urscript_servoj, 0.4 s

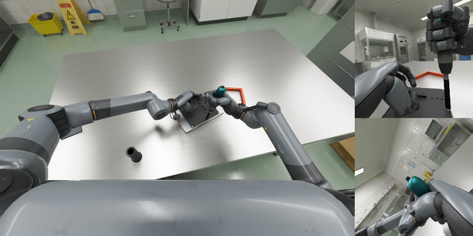R joints -12 39 -5 120 125 -46 12, 437 -102 199, -21 97 10, 98 21 0, 0, tips 38 59 104, 24 38 69, 6 37 68, -13 34 63. L joints 48 42 -76 87 -120 -5 -145, 511 -107 63, 5 -71 -70, -79 40 -46, 1, tips 17 -34 108, 25 -59 109, 6 -44 75, -13 -40 67. Torso joints 635. Base. Head 0 60. Camera 117 0 613, 50 0 -87, 0 -100 0
servoj([-0.2173, 0.6758, -0.0820, 2.1028, 2.1767, -0.8110, 0.2126]) # right
rq_move(255) # right
set_thumb([0.038, 0.059, 0.104]) # right
set_index([0.024, 0.038, 0.069]) # right
set_middle([0.006, 0.037, 0.068]) # right
set_ring([-0.013, 0.034, 0.063]) # right
servoj([0.8299, 0.7326, -1.3205, 1.5243, -2.0874, -0.0902, -2.5237]) # left
rq_move(252) # left
set_thumb([0.017, -0.034, 0.108]) # left
set_index([0.025, -0.059, 0.109]) # left
set_middle([0.006, -0.044, 0.075]) # left
set_ring([-0.013, -0.040, 0.067]) # left
set_torso([0.635])
set_base([0.000, 0.000, 0.0000])
set_head([-0.0017, 1.0459])

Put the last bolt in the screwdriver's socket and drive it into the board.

servoj([-0.2188, 0.7289, -0.1299, 2.1728, 2.0811, -0.7359, 0.2373]) # right
set_thumb([0.037, 0.061, 0.104]) # right
set_index([0.024, 0.047, 0.057]) # right
set_middle([0.008, 0.044, 0.059]) # right
set_ring([-0.012, 0.043, 0.055]) # right
servoj([0.8290, 0.7330, -1.3197, 1.5252, -2.0874, -0.0898, -2.5246]) # left
rq_move(253) # left
set_index([0.024, -0.059, 0.109]) # left
set_middle([0.006, -0.044, 0.074]) # left
set_ring([-0.013, -0.040, 0.066]) # left
set_base([0.000, 0.000, -0.0003])
set_head([-0.0037, 1.0456])
